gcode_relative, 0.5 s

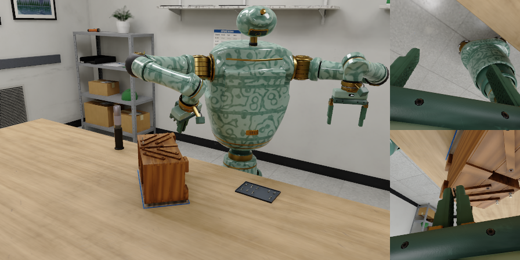R 357 -351 235, -51 -12 -85, 56 -80 -22, 6. L 454 249 273, -1 0 -100, -34 -94 0, 100. Base. Camera 1535 -492 626, -94 15 -32, 16 99 2

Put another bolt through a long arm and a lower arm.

T1 G91 G1 X-23.1 Y-73.2 Z-26.8 A-16.4 B-4.9 C-13.1 S0.1
